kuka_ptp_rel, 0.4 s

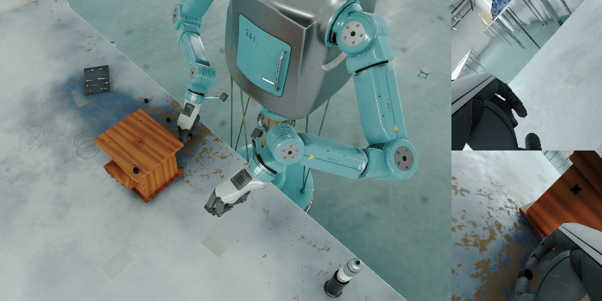R joints 13 34 -60 118 -7 -66 55, 340 -102 13, 3 1 -100, 96 26 3, 4, tips 18 33 106, 18 60 107, 6 45 63. L joints 33 50 -25 119 38 -73 30, 513 271 237, 16 -3 -99, -97 17 -16, 15, tips 17 -26 106, 18 -68 108, 6 -44 74. Torso joints 346. Base. Camera 802 579 1042, -40 -44 -80, -74 67 1

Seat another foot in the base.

R: PTP_REL {A1 0.46, A2 0.41, A3 0.68, A4 3.11, A5 1.29, A6 -2.88, A7 -0.94}
R: GRIP(0.6)
L: GRIP(15.9)
